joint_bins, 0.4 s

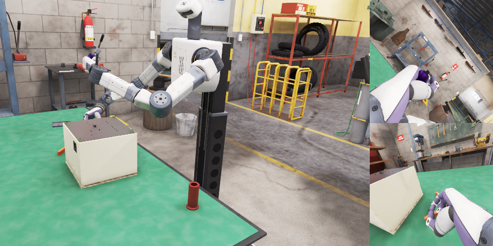R joints 27 37 -47 88 82 -24 15, 578 -77 95, -1 77 -63, 98 14 15, 0, tips 17 39 106, 19 52 108, 6 44 68, -10 41 61, -22 40 55. L joints 57 14 -49 80 133 -46 17, 532 -131 453, -64 -76 9, -77 63 -13, 0, tips 35 -64 102, 20 -38 68, 5 -37 67, -9 -33 63, -22 -31 61. Torso joints 738. Base. Camera 851 1444 655, -45 -83 -32, -89 46 5

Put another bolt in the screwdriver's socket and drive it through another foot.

114 108 170 104 218 87 54 0 128 128 128 128 128 128 128 128 128 128 128 128 128 128 128 129 128 128 127 128 127 128 0 128 128 128 128 128 128 128 128 128 128 128 128 128 128 128 128 128 128 128
